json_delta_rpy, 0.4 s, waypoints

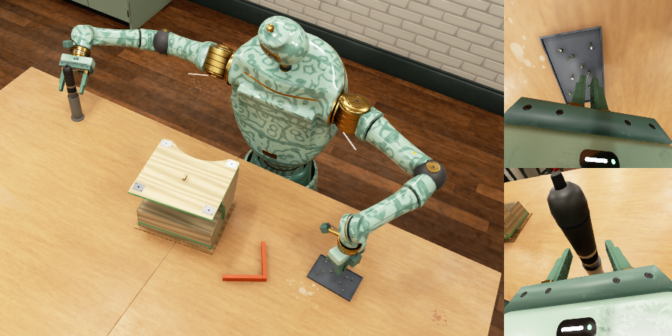R 375 -696 140, 83 30 -47, 34 -94 1, 62. L 506 402 34, 1 3 -100, -89 45 1, 10. Camera 1436 442 1442, -61 -24 -75, -45 89 8

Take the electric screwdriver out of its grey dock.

{"right": {"position": {"x": 3.3, "y": 1.1, "z": -0.3}, "rotation": {"roll": 0.0, "pitch": 0.0, "yaw": -0.1}}, "left": {"position": {"x": -0.1, "y": 0.1, "z": 0.0}}}
